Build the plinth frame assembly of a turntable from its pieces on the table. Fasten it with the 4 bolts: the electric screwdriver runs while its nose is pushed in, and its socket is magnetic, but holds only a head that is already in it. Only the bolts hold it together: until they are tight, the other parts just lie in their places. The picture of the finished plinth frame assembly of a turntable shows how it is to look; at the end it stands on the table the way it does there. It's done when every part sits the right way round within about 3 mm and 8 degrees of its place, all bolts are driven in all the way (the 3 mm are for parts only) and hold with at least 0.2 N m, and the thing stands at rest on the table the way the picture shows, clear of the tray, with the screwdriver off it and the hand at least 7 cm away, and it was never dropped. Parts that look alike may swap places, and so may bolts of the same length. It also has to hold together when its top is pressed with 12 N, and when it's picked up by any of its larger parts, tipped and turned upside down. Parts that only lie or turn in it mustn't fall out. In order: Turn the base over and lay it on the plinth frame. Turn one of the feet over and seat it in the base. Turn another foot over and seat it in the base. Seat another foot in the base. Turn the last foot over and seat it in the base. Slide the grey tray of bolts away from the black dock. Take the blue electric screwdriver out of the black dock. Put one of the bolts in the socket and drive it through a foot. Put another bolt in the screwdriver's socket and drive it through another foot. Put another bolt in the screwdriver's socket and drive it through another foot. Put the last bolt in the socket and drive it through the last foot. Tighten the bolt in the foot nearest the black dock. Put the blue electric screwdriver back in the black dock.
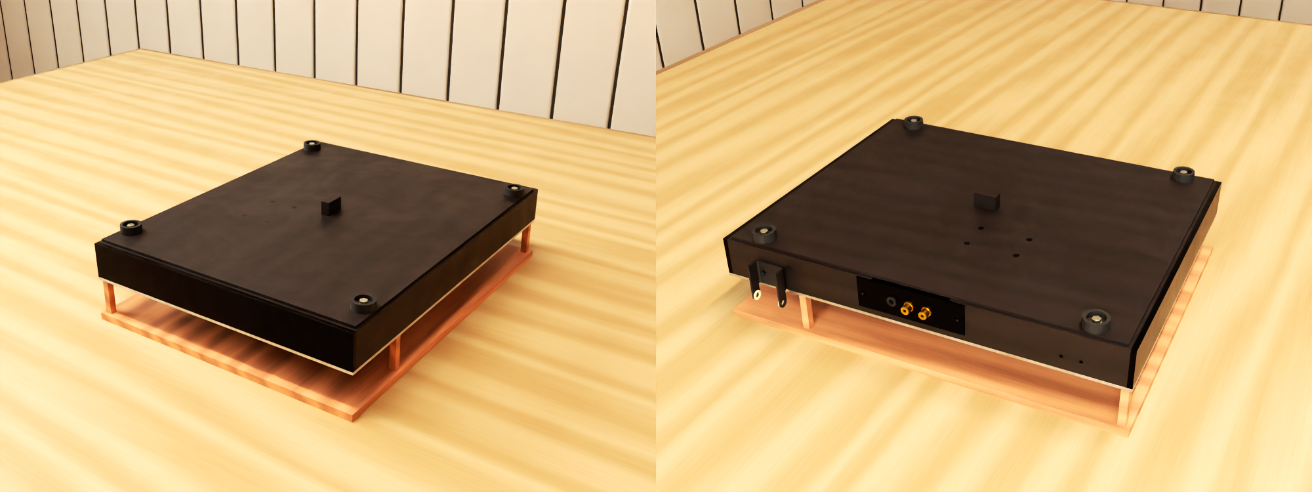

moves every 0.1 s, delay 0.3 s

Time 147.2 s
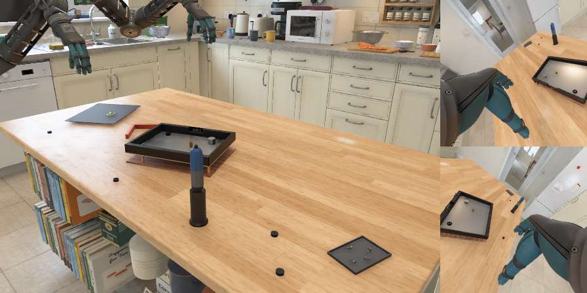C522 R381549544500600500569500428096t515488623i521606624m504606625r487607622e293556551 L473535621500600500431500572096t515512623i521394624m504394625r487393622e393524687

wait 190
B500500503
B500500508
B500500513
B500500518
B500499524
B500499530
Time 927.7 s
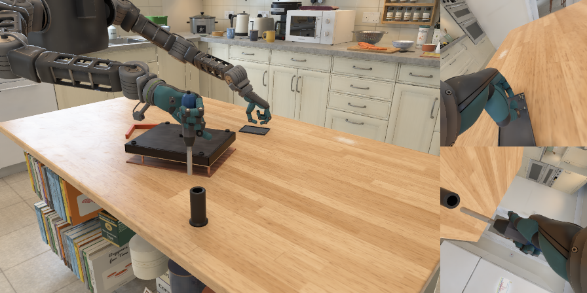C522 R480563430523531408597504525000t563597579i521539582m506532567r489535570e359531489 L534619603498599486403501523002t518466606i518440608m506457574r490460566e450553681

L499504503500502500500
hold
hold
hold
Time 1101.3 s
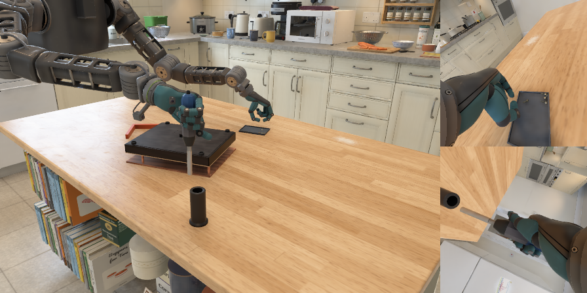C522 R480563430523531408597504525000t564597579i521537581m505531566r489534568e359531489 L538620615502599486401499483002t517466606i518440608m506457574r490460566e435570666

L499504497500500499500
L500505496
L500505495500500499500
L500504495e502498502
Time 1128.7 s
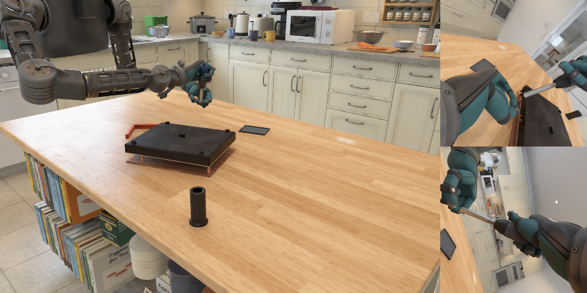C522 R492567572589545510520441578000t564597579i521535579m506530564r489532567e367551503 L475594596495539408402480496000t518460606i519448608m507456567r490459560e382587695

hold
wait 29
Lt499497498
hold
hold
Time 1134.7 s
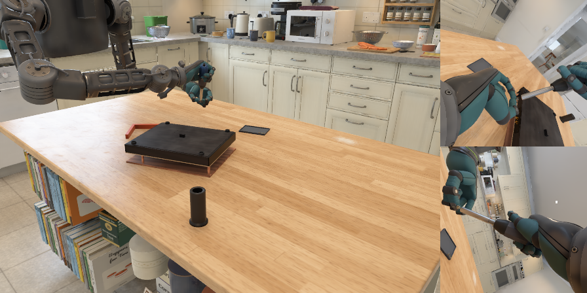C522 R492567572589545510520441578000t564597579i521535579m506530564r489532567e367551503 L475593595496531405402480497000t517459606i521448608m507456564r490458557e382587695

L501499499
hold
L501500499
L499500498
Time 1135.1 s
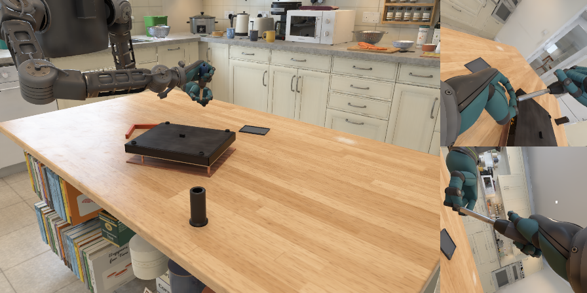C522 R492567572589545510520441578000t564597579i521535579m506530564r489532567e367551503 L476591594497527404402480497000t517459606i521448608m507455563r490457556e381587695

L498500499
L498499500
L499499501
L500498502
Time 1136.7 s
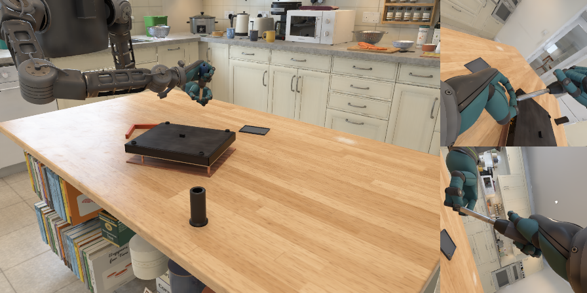C522 R492567572589545511520441578000t564597579i521535579m506530564r489532567e367551503 L475591594497527404402480497000t518460606i520448608m507455563r490457556e381588695

L501496497
L501496497
L501496497
L501495496
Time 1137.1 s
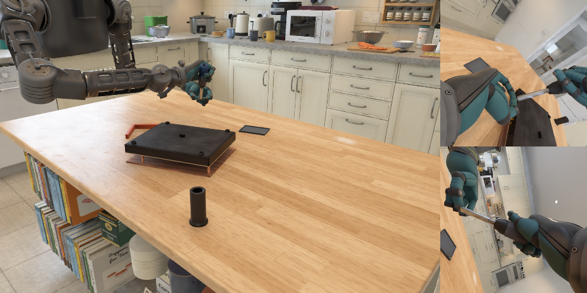C522 R492567572589545511520441578000t564597579i521535579m506530564r489532567e367551503 L475590594497527404402480497000t518460606i520448608m507455563r490457556e381588694

L501495496
L501495497
hold
Rr500501496 L501496498
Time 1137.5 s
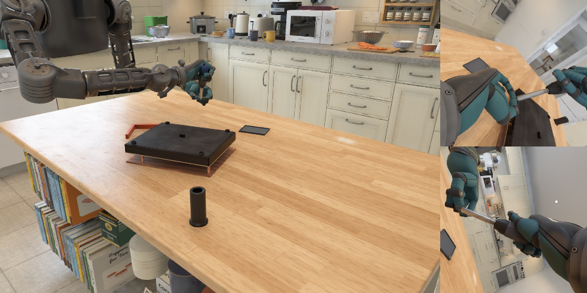C522 R492566572589545511520441578000t564597579i521535579m506530564r489532566e368550502 L476590593497527404402479497000t518460606i520448608m507455563r490457556e382588693

hold
Li500507495
hold
Ri501500495
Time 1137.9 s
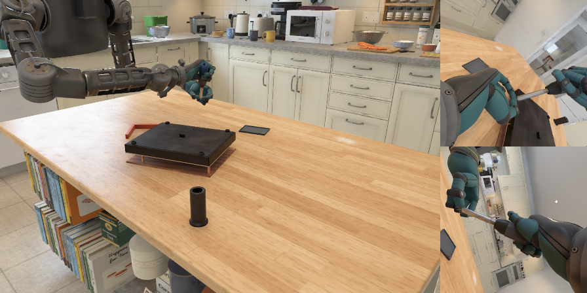C522 R492566571589545511520441578000t564597579i521535579m506530564r489532566e368550502 L476589593497527404402480497000t518460606i520448608m507455563r490457556e382588693

Li501507496
hold
Ri500500495m499502495
Rr500501496
L501497499t503494497i501505497
R499503502499500500500m500503494 Lt503495498
Rr500501495 L501499501t503496498i501504497
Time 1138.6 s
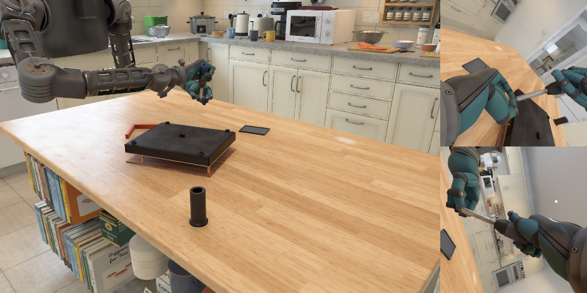C522 R492566571589545511520441578000t564597579i521535579m505530564r489532566e368550502 L476589593497527404402480497000t517460606i519448608m507455563r490457556e382588693

L500500501i501504498m500500501
L499502503t502497499m500501501r500501501
R500502502 L499503504i501503498m500501502r500501502
L500505505
L500506505i500503498m500500502r500500502
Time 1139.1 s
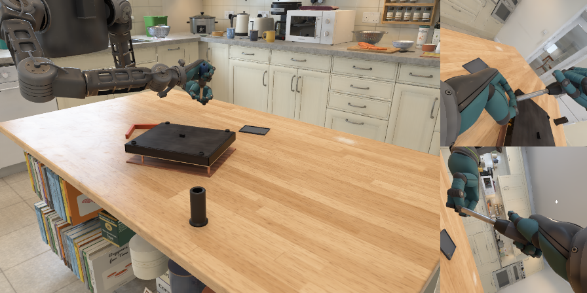C522 R492566571588545511520441578000t563597579i521535578m506530563r489532566e368550502 L476589593497527404402480497000t517460606i519448608m507455563r490457556e382588693

R500499500i500500495 L500507505500500500500
L499507505m500500502
L499506504r500501501
L499505503
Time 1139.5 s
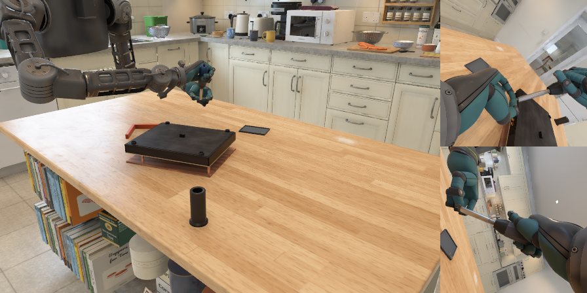C522 R492567572589545511520442579000t564597578i521535578m506529563r489532566e368550502 L475591595497527404402480497000t518460606i519448608m507456565r490458558e381587695

hold
hold
hold
Lr500500501
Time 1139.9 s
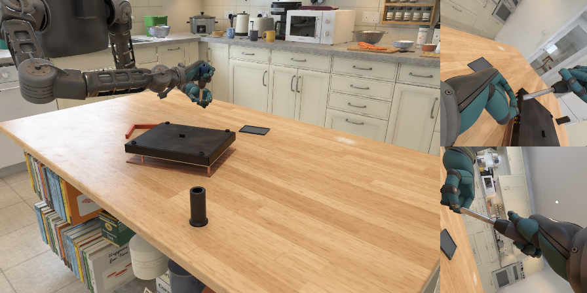C522 R492567572589545511520442579000t564597578i521535578m506529563r489532566e368551503 L475593596497527404402480497000t518460606i519448608m507456567r490459560e381587697

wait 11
Lm499500501
hold
hold
Lt501497498
hold
hold
hold
hold
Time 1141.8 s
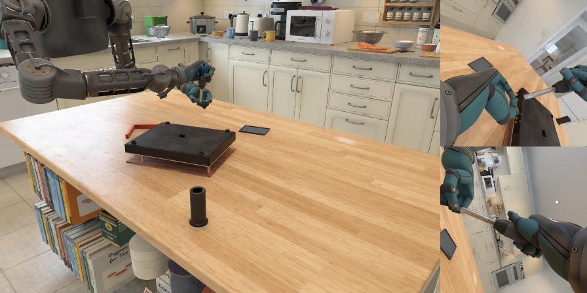C522 R492567572589545511520442579000t564597578i521535578m506529563r489532566e368551503 L475594597497527404402480497000t518460606i519448608m506456568r490459561e381587698

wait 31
L500499500501500500500t501495497i501504497
L500498499503501500500t501493496i502507496m500500498r500499498
L500496496505501500500t501492496m500500497r500499497
L501495494507501499500
L501494494508501499500m500500497r500499498
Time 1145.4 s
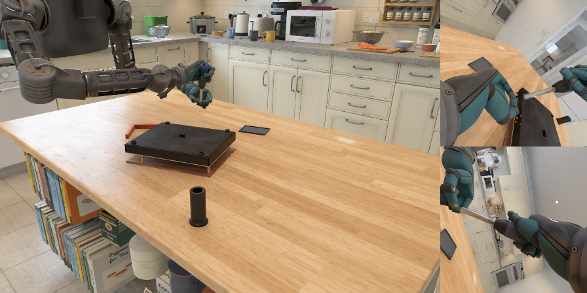C522 R492567572589545511520442579000t564597578i521535578m506529563r489532566e368551503 L475594597497528404402480497000t518460606i519448608m506456568r490459561e381587697

L502494496507501500500i498507495m500499498r500499498
L502495497505501500500t501493495
L501496498t501494497i500507496
Lm500500499
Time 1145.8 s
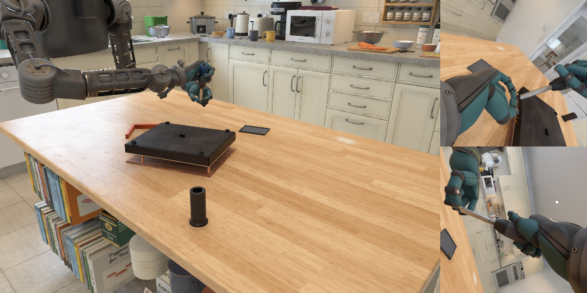C522 R492567572589545510520442579000t564597578i521535578m506529563r489532566e368551503 L475592595496537407402481497000t518459606i522448608m506456564r490457557e382588694

L500501500
hold
hold
hold
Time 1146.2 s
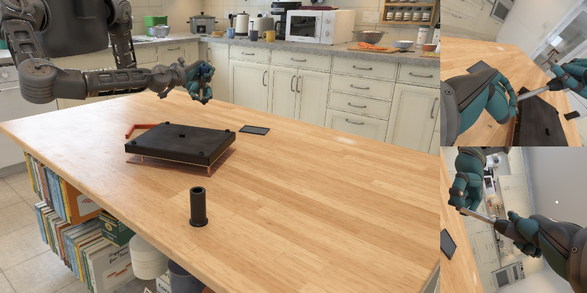C522 R492567572589545511520442579000t564597578i521535578m506529563r489532566e368551503 L475591594495540408402481497000t517458606i521449608m506455563r490457556e384588693

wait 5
L500500501t501495498i500505497
Lt501496498
L499502501i499504497m500500501
L499504502t501497499i499503498r500500501
L499505503m500500502r500501501
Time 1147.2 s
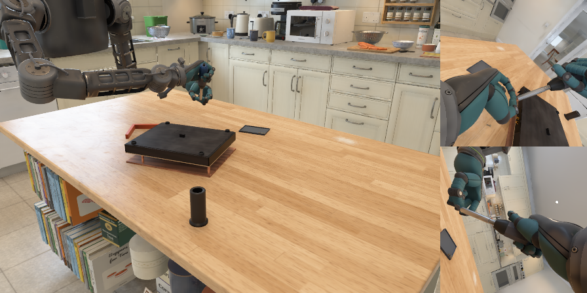C522 R492567572589545511520442579000t564597578i521535578m506529563r489532566e368551503 L475591594495540408402481497000t517458606i521449608m506455562r490457556e383588693

L500504503t501498499m500500502r500501502
L500504502i500503498m500501502
L500503501m500501502r500501502
hold
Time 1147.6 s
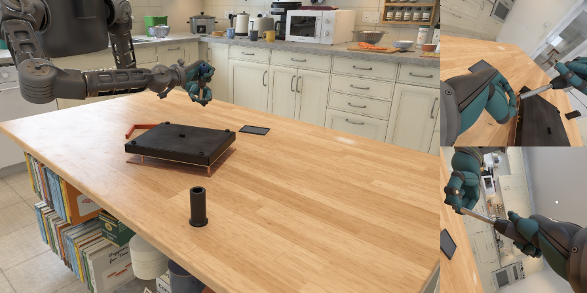C522 R492567572589545511520442579000t564597578i521535578m506529563r489532566e368551502 L475593595495540408402481497000t517458606i520449608m506455564r490457557e383588694

L500500501m500500502
Lr500500501
hold
hold
hold
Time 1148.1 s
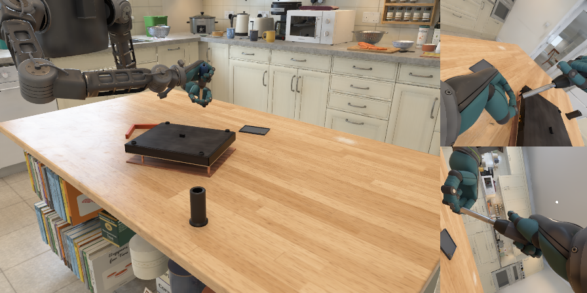C522 R492567572589545511520442579000t564597578i521535578m506529563r489532566e368551502 L475594596495540408402481497000t517459606i519449608m506456567r490459559e382587695

Lm500500501
hold
hold
hold
hold
hold
hold
hold
Lr500500501
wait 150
Re499504502
hold
hold
hold
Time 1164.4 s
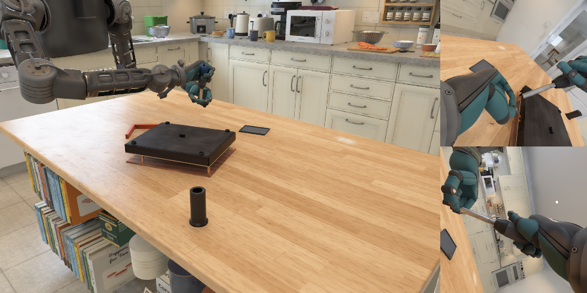C522 R492567572589545511520442579000t564597578i521535578m506529563r489532566e368551503 L475594596495540408402481497000t517459606i519449608m506456568r490459561e382587695

hold
Re499504502
hold
hold
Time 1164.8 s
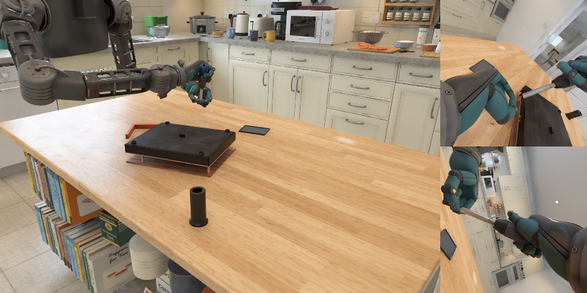C522 R492567572589545511520442579000t564597578i521535578m506529563r489532566e367552503 L475594596495540408402481497000t517459606i519449608m506456568r490459561e382588695

hold
Re499504503
hold
hold
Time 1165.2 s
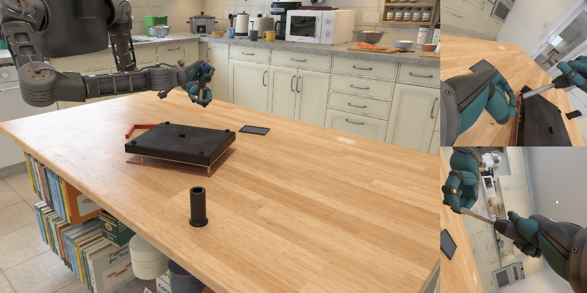C522 R492567572589545511520442579000t564597578i521535578m506529563r489532566e367553504 L475594596495540408402481497000t517459606i519449608m506456568r490459561e382588695

Re498509505
R500499500
Re495516511 L500500500
hold
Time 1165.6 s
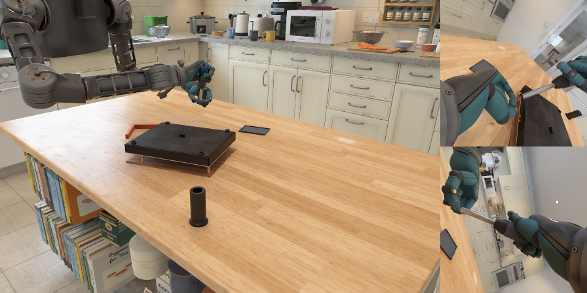C522 R492567572589545511520442579000t564597578i521535578m506529563r489532566e366555505 L475594596495540408402481497000t517459606i519449608m506456568r490459561e382587695

hold
R501499499
hold
hold
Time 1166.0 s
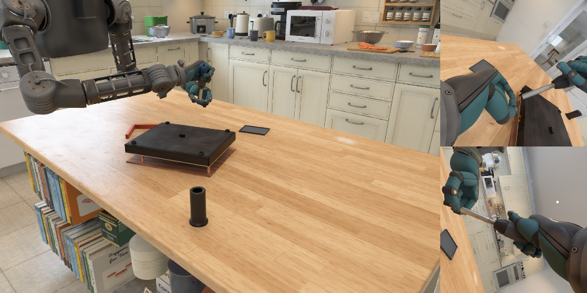C522 R492567572589545511520442579000t564597578i521535578m506529563r489532566e364560509 L475594596495540408402481497000t517459606i519449608m506456568r490459561e382588695

hold
hold
hold
hold
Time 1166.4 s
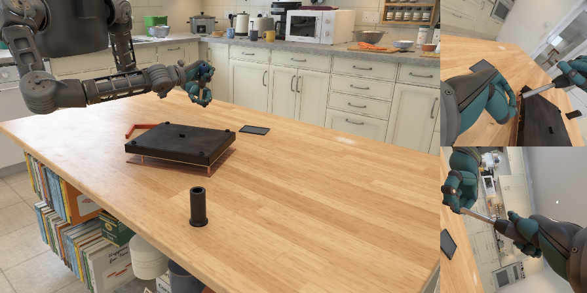C522 R492567572589545510520442579000t564597578i521535578m506529563r489532566e364560509 L475594596495540408402481497000t517459606i519449608m506456568r490459561e382588695

hold
R500499498 L500501500501500500500t501494497i501506496
R501496496 L500502500503501499500t502489494i502511493r500500499
R501492492 L500504501506502498500m500499498r500499498
R502487489499500500500 L500506501509503497500t503485491i503514490m500500497r500499497
R500484486497499500500 L500509502512504497500t502487492i502512491m500500498r500500499
R497481483495498499500 L500511501515504496500t502494496i501505495m500501503r500501503
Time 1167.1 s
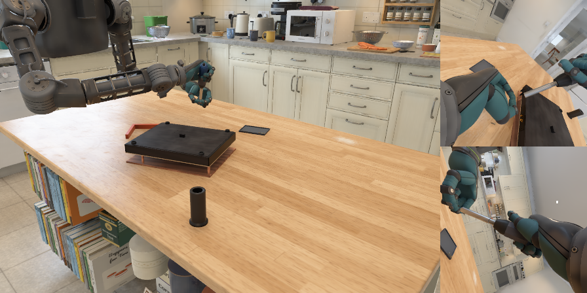C522 R492566571589545510520442579000t564597578i521535578m506529563r489532566e364560508 L475594596495542409402482497000t517458606i519449608m506456568r490458560e383588695

R492481481491498498500 L500513501516505496500t501502499i499497499m500501507r500502507
R486481482488497497500 L499514501517505495500t501505501i499494500m500501507r500502507
R482483484485496496500 L499514501517505495500t500506502i499493501m500499505r500501504
R480485486484496496500 L498513501517505495500t500505501m500500502
